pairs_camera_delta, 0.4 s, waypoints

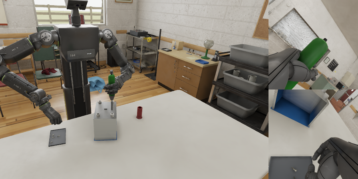R -480 209 1074, -12 87 47, 93 27 -24, 4, tips 15 27 90, 15 52 91, 6 36 62, -8 34 56, -18 33 50. L -159 -14 953, -67 19 -71, -74 -10 67, 0, tips 14 -45 102, 17 -65 105, 4 -38 104, -10 -50 102, -24 -51 91. Base. Camera 791, 5 -90 -44

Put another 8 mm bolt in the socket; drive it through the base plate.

R: position x=+1 y=+12 z=+9 rotation rx=+4.5 ry=-27.1 rz=-10.9 grip=+1 thumb thumb_x=+0 thumb_y=+1 thumb_z=+0 index index_x=+0 index_y=-1 index_z=+0 ring ring_x=+0 ring_y=+0 ring_z=+0 little little_x=+1 little_y=+0 little_z=+0 | L: position x=+0 y=+0 z=+1 rotation rx=+0.1 ry=+0.1 rz=-0.2 thumb thumb_x=-1 thumb_y=-26 thumb_z=-15 index index_x=+0 index_y=+8 index_z=+0 middle middle_x=+1 middle_y=+11 middle_z=-6 ring ring_x=+0 ring_y=+0 ring_z=+0 little little_x=+0 little_y=+1 little_z=+0 | base forward=+0 left=+0 turn_left=+0.0
